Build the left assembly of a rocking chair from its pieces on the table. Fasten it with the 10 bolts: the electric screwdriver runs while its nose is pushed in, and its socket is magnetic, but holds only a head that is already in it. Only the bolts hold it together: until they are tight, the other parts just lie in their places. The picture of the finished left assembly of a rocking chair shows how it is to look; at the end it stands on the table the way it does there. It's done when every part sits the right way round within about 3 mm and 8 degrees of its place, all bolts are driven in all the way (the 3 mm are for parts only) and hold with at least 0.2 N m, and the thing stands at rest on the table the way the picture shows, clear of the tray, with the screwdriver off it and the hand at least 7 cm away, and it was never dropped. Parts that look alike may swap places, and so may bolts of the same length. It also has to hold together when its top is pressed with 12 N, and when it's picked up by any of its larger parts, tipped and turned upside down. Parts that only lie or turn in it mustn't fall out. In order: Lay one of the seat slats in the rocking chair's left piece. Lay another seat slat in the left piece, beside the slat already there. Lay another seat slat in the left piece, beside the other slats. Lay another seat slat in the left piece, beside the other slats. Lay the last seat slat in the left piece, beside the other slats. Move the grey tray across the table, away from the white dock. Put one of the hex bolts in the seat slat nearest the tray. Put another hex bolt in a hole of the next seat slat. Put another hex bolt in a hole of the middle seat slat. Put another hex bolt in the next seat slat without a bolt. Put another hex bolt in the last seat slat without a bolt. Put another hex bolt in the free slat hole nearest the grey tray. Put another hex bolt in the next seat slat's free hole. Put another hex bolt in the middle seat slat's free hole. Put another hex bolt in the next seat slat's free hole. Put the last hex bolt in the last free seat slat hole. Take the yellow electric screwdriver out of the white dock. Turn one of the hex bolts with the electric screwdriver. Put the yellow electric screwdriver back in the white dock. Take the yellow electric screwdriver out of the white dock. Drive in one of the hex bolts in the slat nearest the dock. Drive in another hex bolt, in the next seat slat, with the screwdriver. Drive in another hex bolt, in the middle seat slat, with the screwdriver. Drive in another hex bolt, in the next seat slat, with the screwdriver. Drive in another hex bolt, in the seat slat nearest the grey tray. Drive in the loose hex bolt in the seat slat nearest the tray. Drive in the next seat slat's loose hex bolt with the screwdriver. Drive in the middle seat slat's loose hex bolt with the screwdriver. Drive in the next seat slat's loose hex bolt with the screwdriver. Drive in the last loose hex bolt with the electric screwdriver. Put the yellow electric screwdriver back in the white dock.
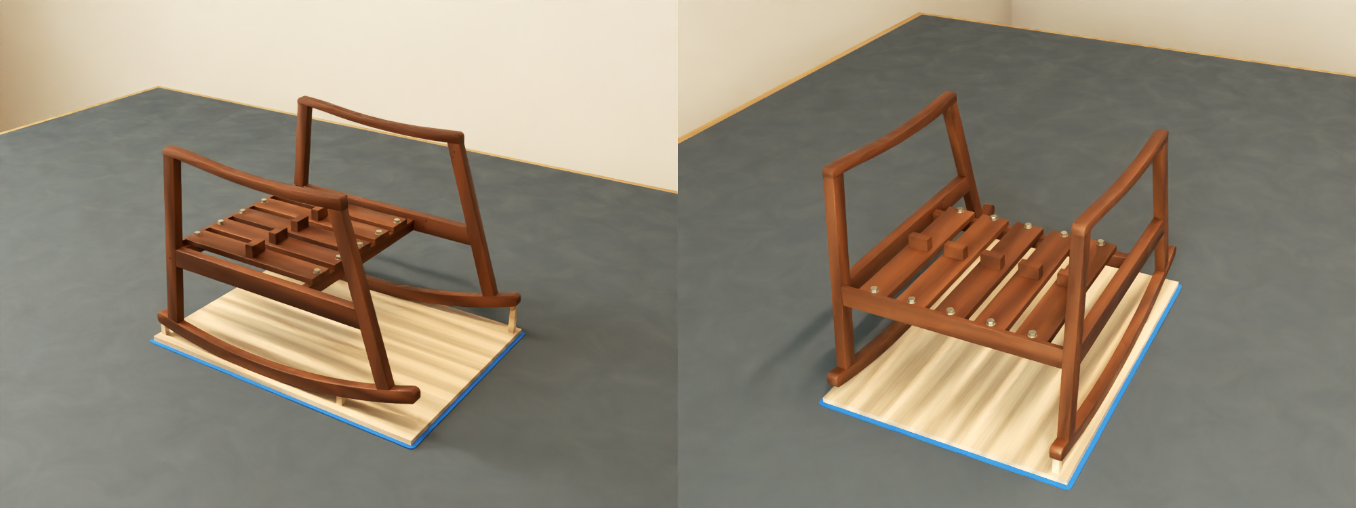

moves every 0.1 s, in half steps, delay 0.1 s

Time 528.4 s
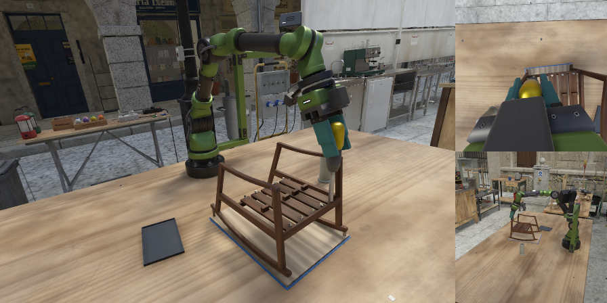C520 R555546360523593471421501438038e492487437

hold
hold
hold
hold
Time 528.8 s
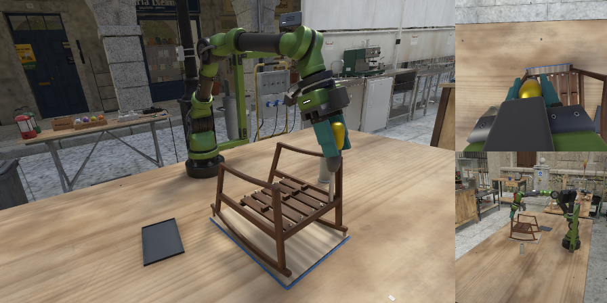C520 R555546360523593471421501438038e492487437

hold
hold
hold
hold
